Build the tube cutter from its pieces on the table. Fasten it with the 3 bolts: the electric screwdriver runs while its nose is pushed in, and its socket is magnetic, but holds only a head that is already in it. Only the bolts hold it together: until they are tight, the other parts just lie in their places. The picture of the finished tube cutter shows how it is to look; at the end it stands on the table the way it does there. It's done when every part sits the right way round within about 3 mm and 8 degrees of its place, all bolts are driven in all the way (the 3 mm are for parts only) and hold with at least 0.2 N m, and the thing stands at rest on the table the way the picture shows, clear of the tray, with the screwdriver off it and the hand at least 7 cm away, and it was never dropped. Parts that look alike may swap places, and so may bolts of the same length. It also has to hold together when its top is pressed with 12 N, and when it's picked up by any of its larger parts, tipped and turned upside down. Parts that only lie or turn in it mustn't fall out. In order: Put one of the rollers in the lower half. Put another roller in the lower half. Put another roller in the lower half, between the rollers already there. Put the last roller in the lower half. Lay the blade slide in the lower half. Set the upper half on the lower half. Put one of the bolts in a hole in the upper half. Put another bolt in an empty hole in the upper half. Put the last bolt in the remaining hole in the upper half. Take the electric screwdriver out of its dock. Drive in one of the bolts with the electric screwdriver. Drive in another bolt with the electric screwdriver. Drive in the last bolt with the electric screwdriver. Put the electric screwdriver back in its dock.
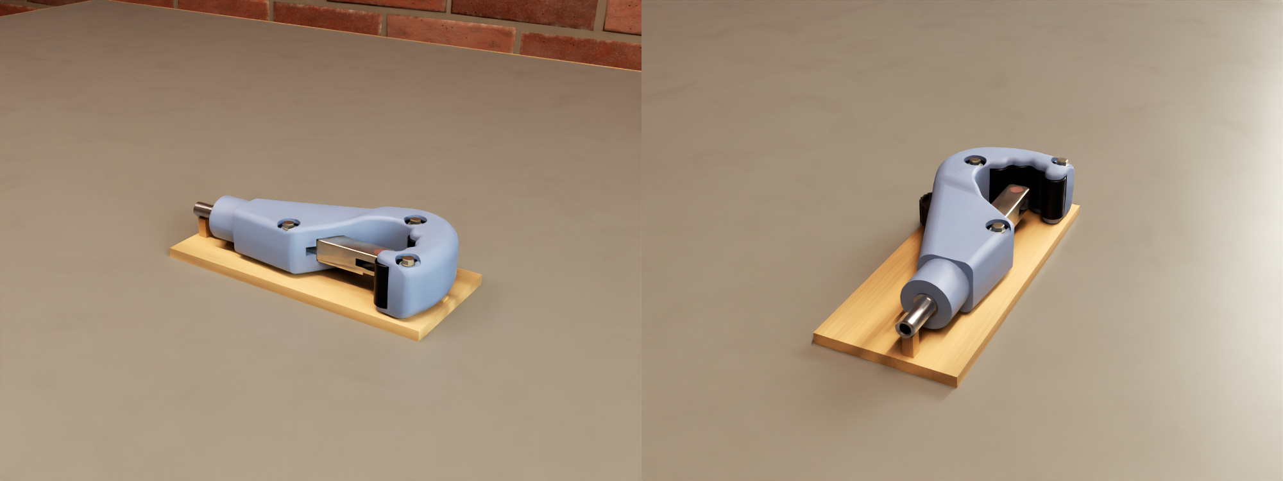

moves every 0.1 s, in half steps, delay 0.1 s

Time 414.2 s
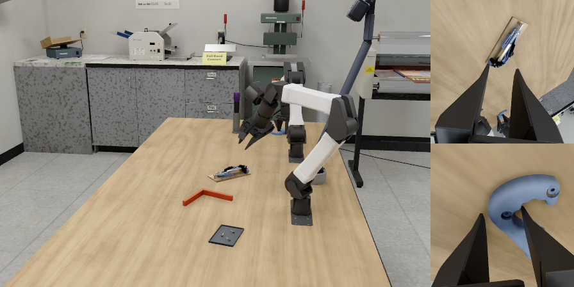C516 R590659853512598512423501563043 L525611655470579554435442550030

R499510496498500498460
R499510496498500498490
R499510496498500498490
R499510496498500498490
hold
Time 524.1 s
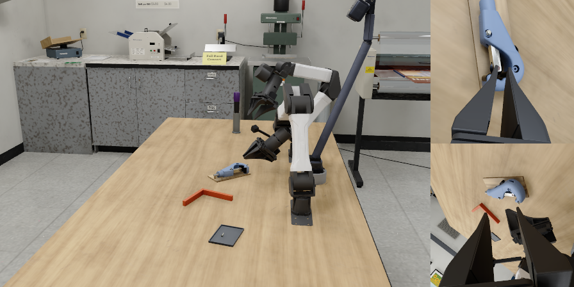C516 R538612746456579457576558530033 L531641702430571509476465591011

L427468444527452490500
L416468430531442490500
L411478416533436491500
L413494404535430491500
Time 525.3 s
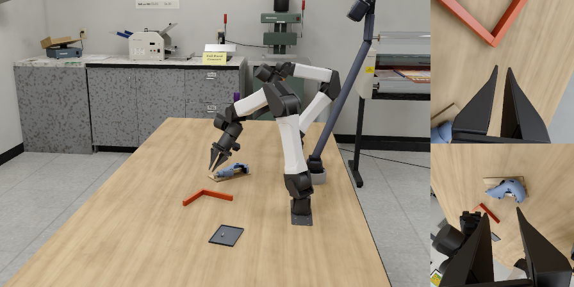C516 R538612746456579457576558530033 L494640658446581478418443494011

L476516386532422506500
L483516389532422508500
L488514392531422510500
L494514393531424510500
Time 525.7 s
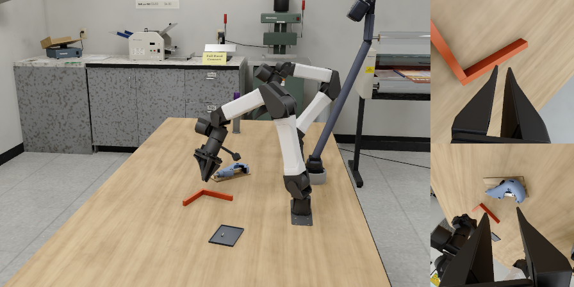C516 R538612746456579457576558530033 L489643639455584470432446449011

L496514395529422512500
L503514397530422514500
L506512401528422515500
L510510402528422517500
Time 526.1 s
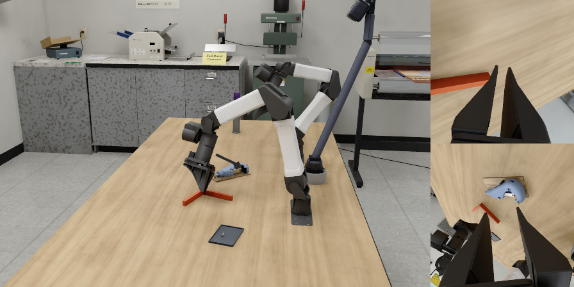C516 R538612746456579457576558530033 L488646620464587466466454418011

L513510403526422517500
L519510406524422517500
L522508410524424519500
L524508409523422520500
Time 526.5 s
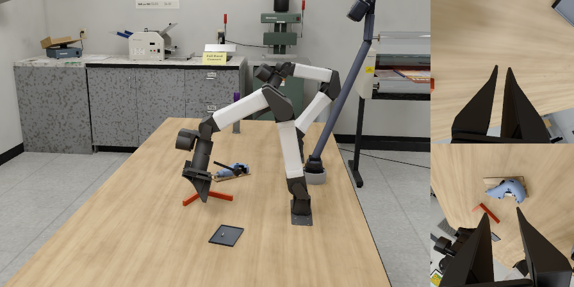C516 R538612746456579457576558530033 L489648604472589464511466407011

L526506411523422520500
L527502413521424520500
L530500418519428521500
L530500426515432521500
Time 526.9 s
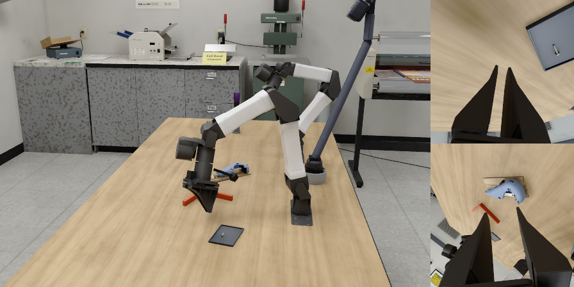C516 R538612746456579457576558530033 L493650588479591465554481418011

L529502435514438519500
L529504443512446516500
L526504450509452514500
L526502456509458514500
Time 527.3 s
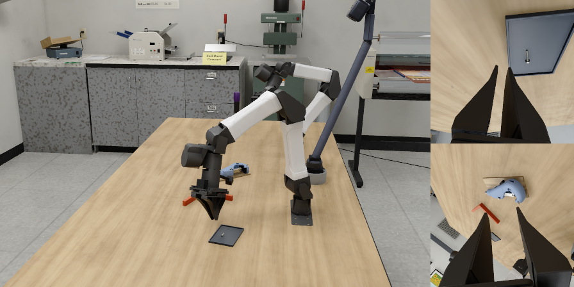C516 R538612746456579457576558530033 L498650576482592465581494442011

L522500459507462513500
L519500463507464513500
L516500470504470511503
L514500479504476509500
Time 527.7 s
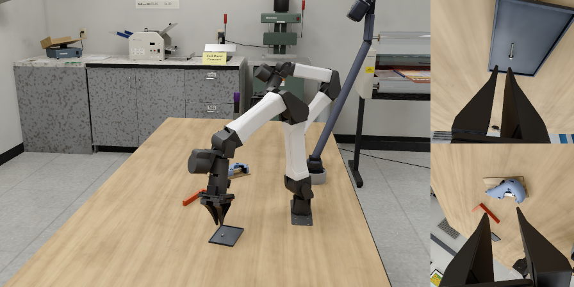C516 R538612746456579457576558530033 L502651568485592465593501462011

L509500486
L504498491501490504500
hold
hold
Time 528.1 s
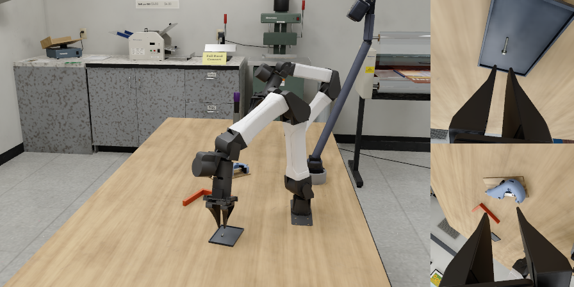C516 R538612746456579457576558530033 L503651566485593465596504472014

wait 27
L502504500500498502500
L502514502502498500500
L502526502
L504534501500498498500
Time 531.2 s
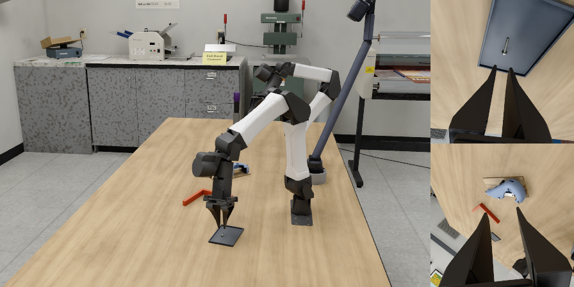C516 R538612746456579457576558530033 L503652566485593465596505472014

L504538501
L504538499
L502530500500496498500
L502522502
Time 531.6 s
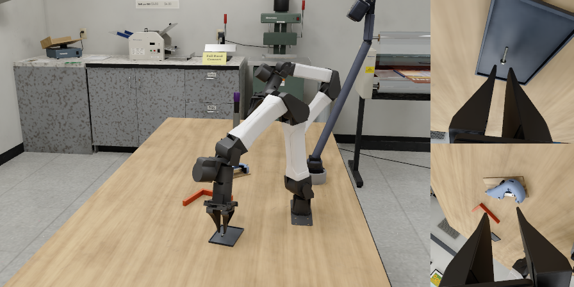C516 R538612746456579457576558530033 L503656565486592465596504472014

L504516501
L505514503501498496500
hold
hold
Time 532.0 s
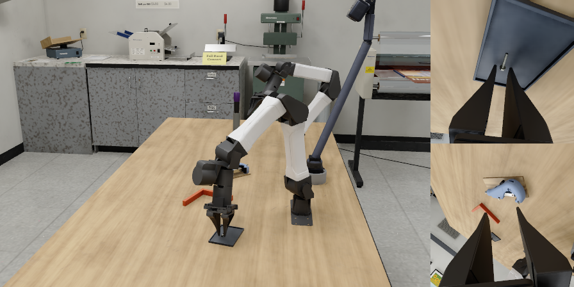C516 R538612746456579457576558530033 L503658566486592464596504473014

L504508501502500498485
hold
hold
hold
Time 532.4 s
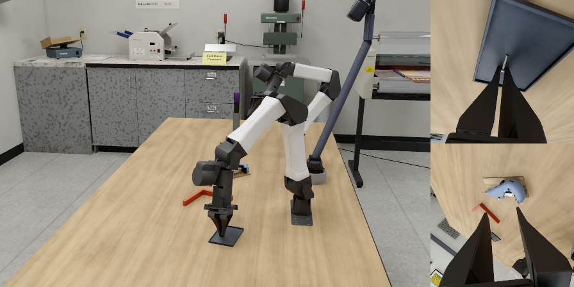C516 R538612746456579457576558530033 L503658565486592464596504474006

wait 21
L500492500498500498500
L497474496496500501500
L495458497498502502500
L490446502498508502500
L488448509500516502500
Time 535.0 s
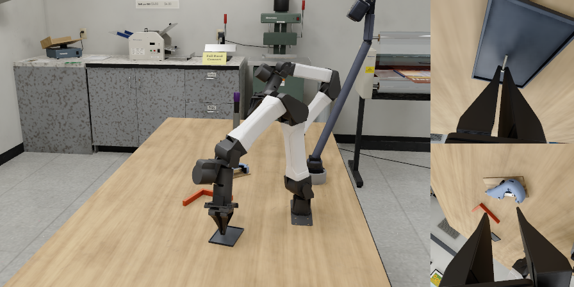C516 R538612746456579457576558530033 L504656566487593465596503473006

L491458514500522500500
L492472522502528498500
L494482528501534496500
L494484532503542493500
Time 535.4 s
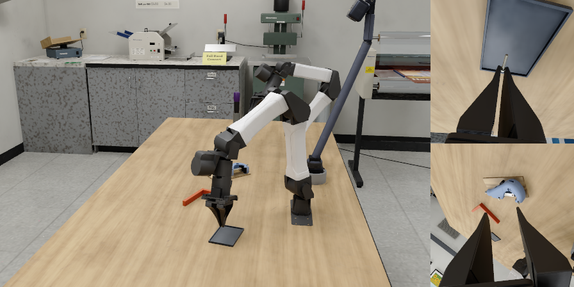C516 R538612746456579457576558530033 L503651568485593468592502461006

L493482536502552491500
L494480540502562489500
L495480544504570489500
L497480546504576489500
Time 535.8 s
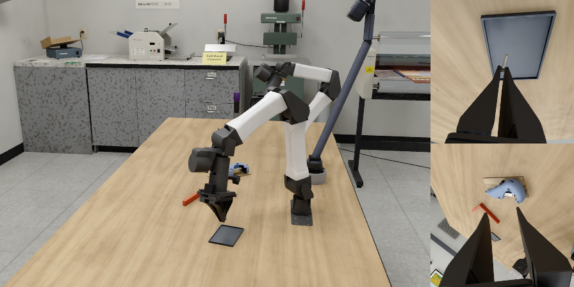C516 R538612746456579457576558530033 L503650575483595475576497436006

L498480547504580489500
L497480546502582491500
L495484546503584493500
L495490544505584493500
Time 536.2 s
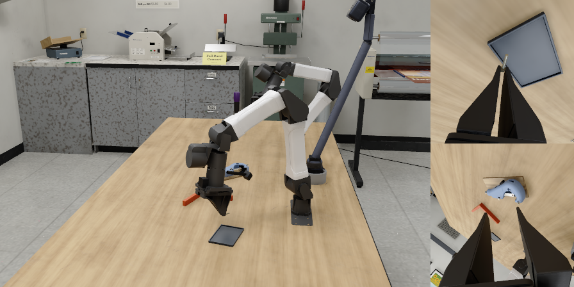C516 R538612746456579457576558530033 L504648583482597486539494408006

L495496544505582493500
L495500546507582492500
L495502546507582494500
L495504544507582494500
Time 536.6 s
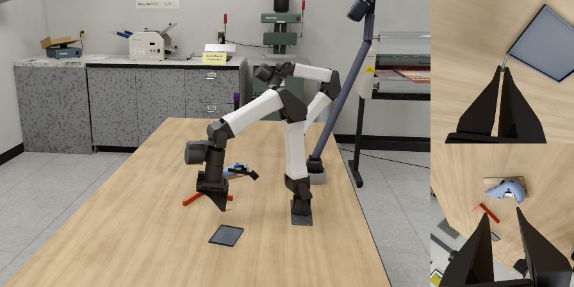C516 R538612746456579457576558530033 L504648590483598498492496400006

L493504542507582496500
L493506544507582496500
L491506547508582498500
L490508549508582500500
